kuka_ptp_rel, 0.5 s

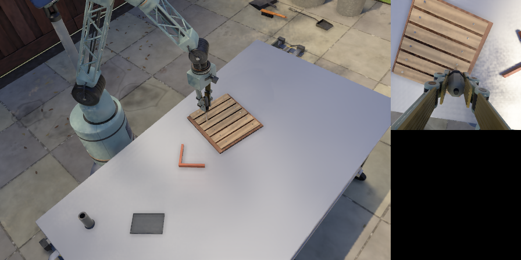R joints 21 22 123 0 35 36, 580 -209 165, 0 0 -100, -83 -56 0, 31. Torso joints 10. Base. Camera 368 -1346 1404, 8 62 -78, 96 -25 -10

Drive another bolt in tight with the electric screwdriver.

PTP_REL {A1 -2.77, A2 -1.26, A3 2.95, A4 -0.30, A5 -1.89, A6 3.05}
GRIP(14.9)
